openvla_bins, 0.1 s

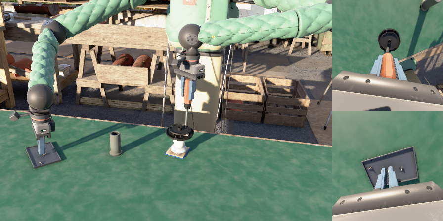R -458 145 1173, -13 92 36, -48 -38 79, 7. L 78 -58 1158, -3 91 42, -64 -34 69, 29. Base. Camera 668, 3 -91 -42

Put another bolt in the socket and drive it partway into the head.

128 128 128 128 128 128 20 129 128 127 128 128 128 0 128 128 128
